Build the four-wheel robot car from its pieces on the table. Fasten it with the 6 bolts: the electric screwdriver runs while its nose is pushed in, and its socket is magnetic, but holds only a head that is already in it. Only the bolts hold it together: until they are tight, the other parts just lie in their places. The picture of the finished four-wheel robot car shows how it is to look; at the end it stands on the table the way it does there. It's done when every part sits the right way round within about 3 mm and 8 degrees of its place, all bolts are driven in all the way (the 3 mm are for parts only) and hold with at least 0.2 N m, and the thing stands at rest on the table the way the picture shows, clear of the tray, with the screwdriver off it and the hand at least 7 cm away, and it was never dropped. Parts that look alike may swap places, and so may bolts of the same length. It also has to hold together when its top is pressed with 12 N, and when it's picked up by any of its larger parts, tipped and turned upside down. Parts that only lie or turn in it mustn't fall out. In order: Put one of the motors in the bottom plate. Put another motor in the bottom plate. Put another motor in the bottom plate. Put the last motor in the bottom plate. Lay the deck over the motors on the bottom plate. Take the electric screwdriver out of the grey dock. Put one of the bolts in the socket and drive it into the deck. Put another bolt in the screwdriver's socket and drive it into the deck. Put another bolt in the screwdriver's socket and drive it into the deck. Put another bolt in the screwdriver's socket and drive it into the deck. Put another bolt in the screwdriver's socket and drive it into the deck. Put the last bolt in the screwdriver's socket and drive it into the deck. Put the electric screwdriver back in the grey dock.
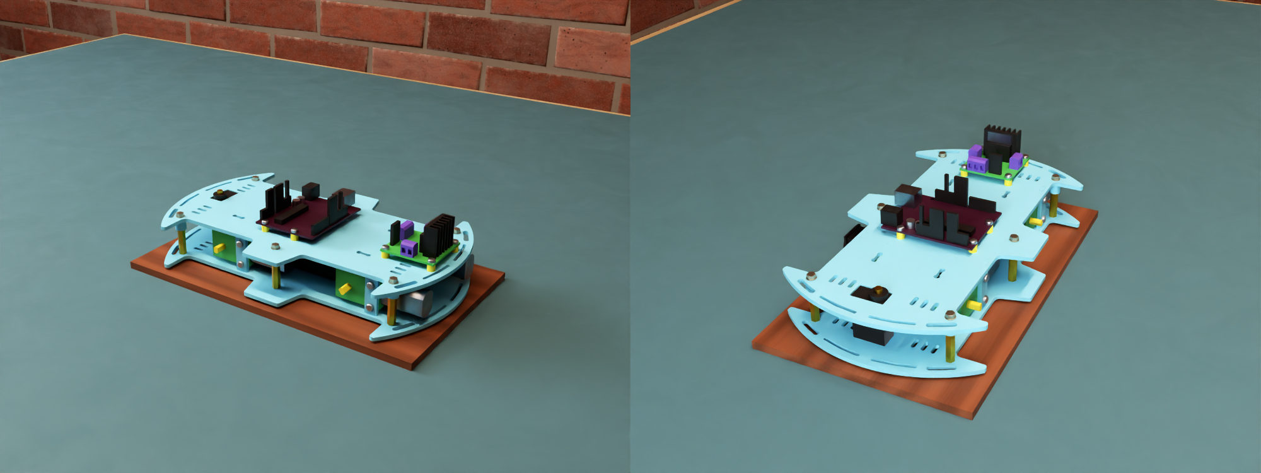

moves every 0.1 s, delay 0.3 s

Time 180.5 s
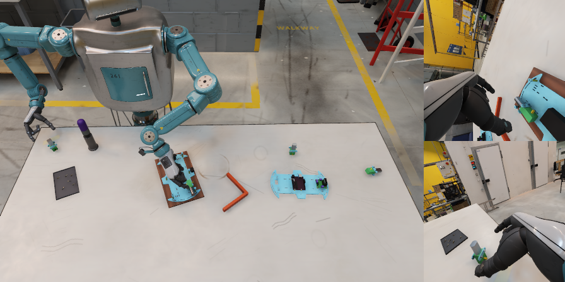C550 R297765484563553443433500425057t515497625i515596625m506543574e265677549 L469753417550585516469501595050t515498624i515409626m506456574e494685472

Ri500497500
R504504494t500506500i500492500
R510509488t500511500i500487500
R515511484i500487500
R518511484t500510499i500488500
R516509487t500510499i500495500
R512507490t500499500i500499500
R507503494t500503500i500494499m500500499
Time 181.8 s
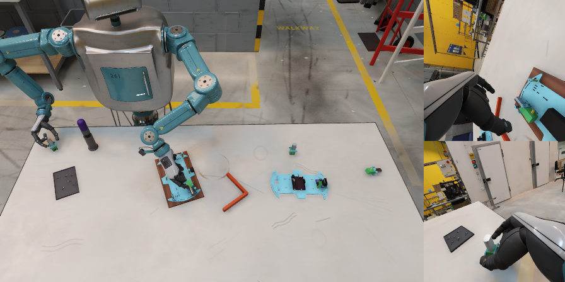C550 R306771476563553443433500425025t515517624i516570625m506543572e265684531 L469753417550585516469501595050t515498624i515409626m506456574e494685472

Rt499500501i499502502
hold
Rt500505500i500497500
Rt500504500i500496500
Rt500504500i500496500
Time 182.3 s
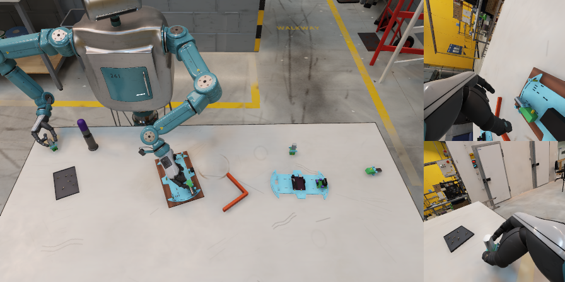C550 R306771476563553443433500425016t515524624i516567625m506543574e265684531 L469753417550585516469501595050t515498624i515409626m506456574e494685472

Rt500504500i500496500
Ri500496500
Rt500503500i500501500
Rt500503499i500496499m500500499
Rt500508498i501490497m500500497
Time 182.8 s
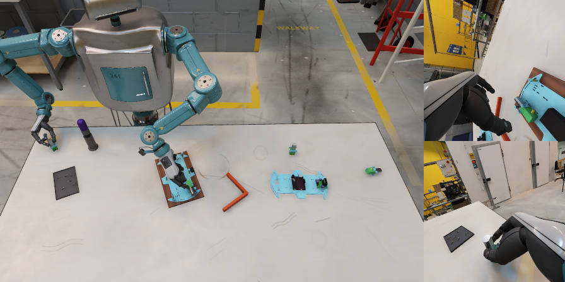C550 R306771476563553443433500425008t515529624i516562625m506543575e265684531 L469753417550585516469501595050t515498624i515409626m506456574e494685472

Rt501513496i503484495
Rt501514496m500500497
Rt501515496i502485495m500500497
Rm500500497
Rm500500497
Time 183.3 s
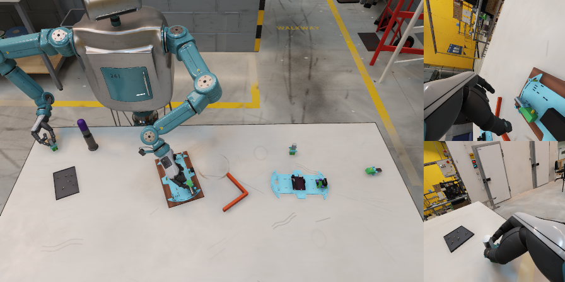C550 R306771476563553443433500425006t515531624i516560625m506543572e265684531 L469753417550585516469501595050t515498624i515409626m506456574e494685472

R500496500m500500497
R500491500m500500497
R500486499m500500497
R499484499m500500497e499487518
R499488500m500500497
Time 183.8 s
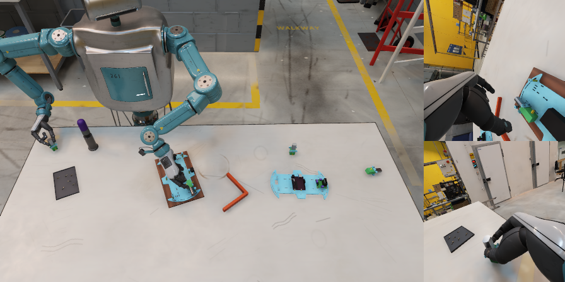C550 R306770476563553444433500425006t515531624i516560625m506544568e264684532 L469753417550585516469501595050t515498624i515409626m506456574e494685472

Rm500501498
Rt502515495
Rm500501499
hold
hold
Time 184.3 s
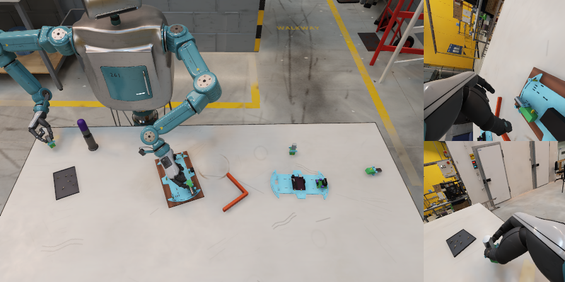C550 R306765476563553444433500425006t515531624i516560625m506544563e264679539 L469753417550585516469501595050t515498624i515409626m506456574e493684473

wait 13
R503498497500498501500
R511492489500493504500
R518487482500488507500e500494502
R522485479499485509500
R524484479499484510500
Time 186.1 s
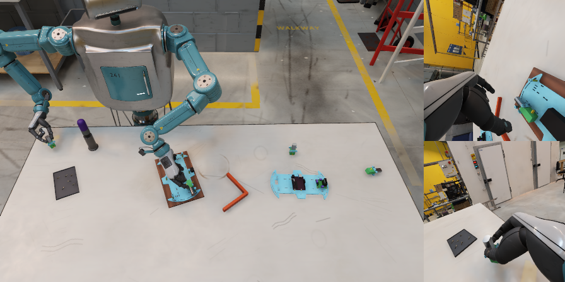C550 R306765475563553444434499425006t515531624i515560625m506545563e264679539 L469753417550585516469501595050t515498624i515409626m506456574e493684473

R524485479499483510500
R525485479499483510500
R525486480498484510500
R526487481497484509500
R526489483497483509500
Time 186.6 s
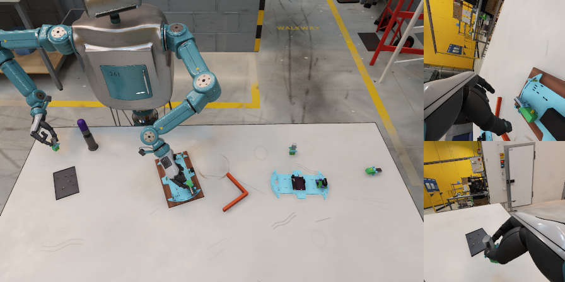C550 R319757465567564462460488409006t515531624i515560625m506545563e264677539 L469753417550585516469501595050t515498624i515409626m506456574e493684473

R527490485496483509500
R527491487495483508500e501507484
R527492489495484508500
R528493490494484508500t502514496
R529493491493484508500
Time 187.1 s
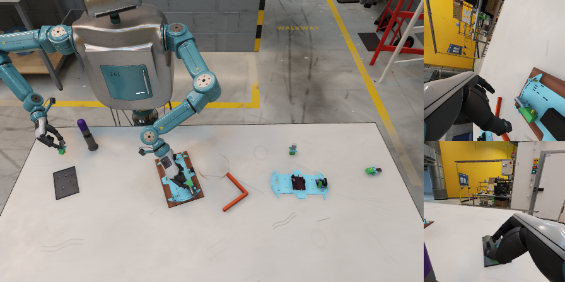C550 R333751457564574478492478403006t515531624i515560625m506545563e264678532 L469753417550585516469501595050t515498624i515409626m506456574e493684473

R528493492492484508500
R527493492492484507500
R526493492492484507500
R525492492491485507500
R523492493490485506500
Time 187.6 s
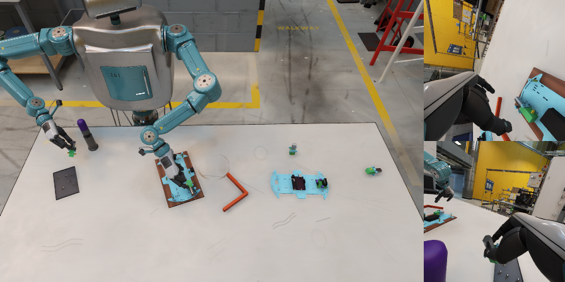C550 R348748452558581487524468408006t515531624i516560625m506545563e266681521 L469753417550585516469501595050t515498624i515409626m506456574e493684473

R521493493489485506500
R519492494488486506500
R518491494487487506500
R516492494487487506500
R512492493487488506500
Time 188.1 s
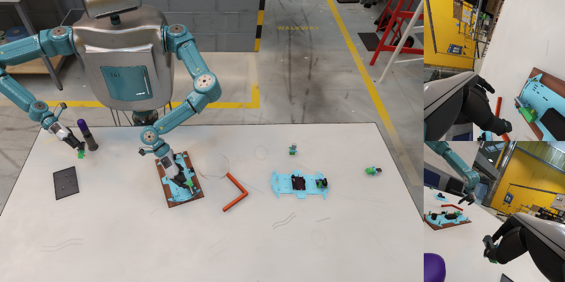C550 R359745449552584488550458424006t516531624i516560625m506545563e269682509 L469753417550585516469501595050t515498624i515409626m506456574e493684473

R508493494486489506500
R505494494485490507500
R500497495485490507500
R495498495485491507500
R488501497485492508500e496511513
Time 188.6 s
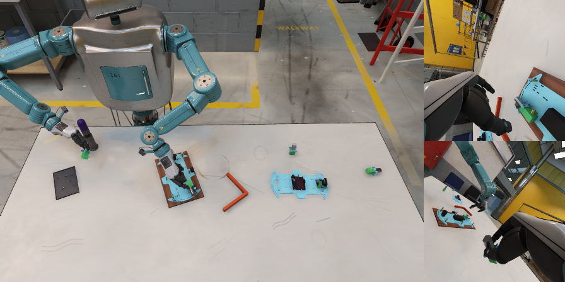C550 R367741445546586476571449452006t516531624i516560625m506545563e272683503 L469753417550585516469501595050t515498624i515409626m506456574e493684473

R483503499484493509500 L500500500
R478506501484494510500
R471510505485494511500
R465513510486495512500
R461516514487496512500
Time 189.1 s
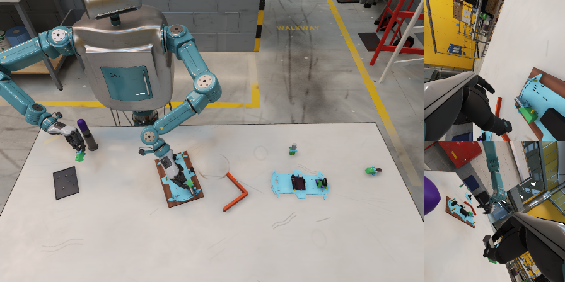C550 R361741443538583459584450479006t516531624i516560625m506545563e271689508 L469753417550585516469501595050t515498624i515409626m506456574e493685473

R460518518489496512500
R465517518491497511500
R478511512494498508500
R489506507
R494504505499499502500
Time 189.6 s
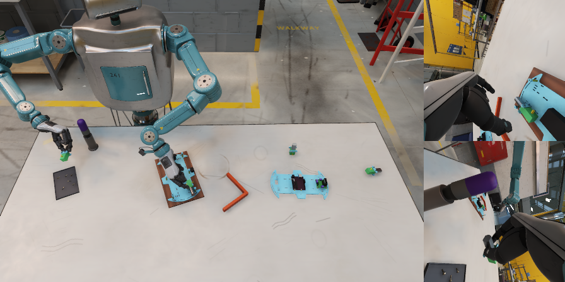C550 R341749448526578443594466496006t516531624i516560625m506545563e266687523 L469753417550585516469501595050t515498624i515409626m506456574e493684473

R494504504499499502500
R494504504499500502500
R494504505499500502500
R495503505e500500505
R495503505499499501500t500515495
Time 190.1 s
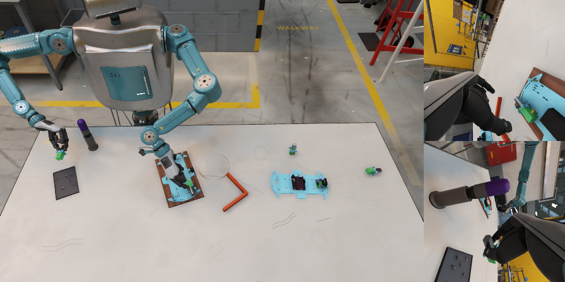C550 R336751451522577440596471499006t516531624i516560625m506545563e265683527 L469753417550585516469501595050t515498624i515409626m506456574e493685473

R493505505499500502500
R494504504499500502500
R495503504499500502500 Le501501499
R495503505499499502500
R489507510498499503500
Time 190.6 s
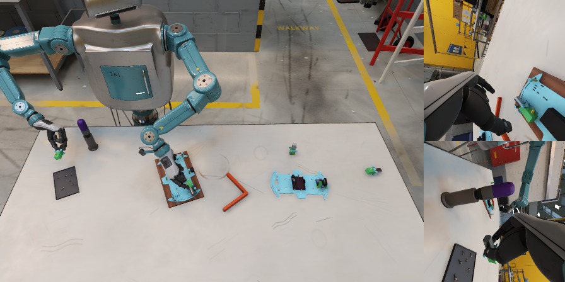C550 R332754454520576439597475500006t516531624i516560625m506545563e265682529 L469753417550585516469501595050t515498624i515409626m506456574e493684473

R480510517497498506500e501513533
R470519526496498508500
R466523530497499509500e508520549
R470523529497498509500e513522548
R471525531497498509500e518525547
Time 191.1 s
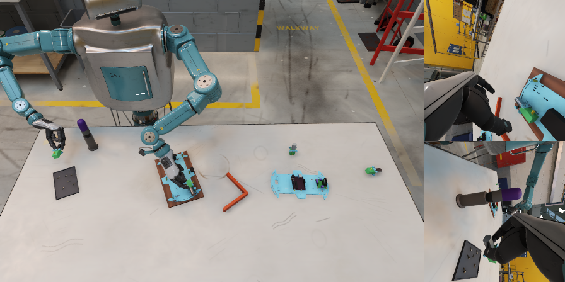C550 R326758459516575436598481503006t515531624i516560625m506545563e265685536 L469753417550585516469501595050t515498624i515409626m506456574e493685473

R474525530497498508500e522526543
R478525525498499507500e523526535
R484523518499499505500e520524524
R492520510500500503500
R497515503
